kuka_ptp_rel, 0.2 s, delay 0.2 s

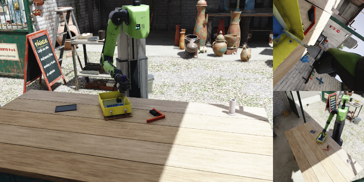R joints -3 18 95 -8 -74, 583 -312 955, 79 -61 -7, 61 79 -8, 0, tips 37 65 102, 19 34 73, 6 33 72, -9 30 66. Torso joints 793. Base. Camera 2179 -751 1590, -88 30 -37, 33 94 -3

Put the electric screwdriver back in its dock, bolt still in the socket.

; hold
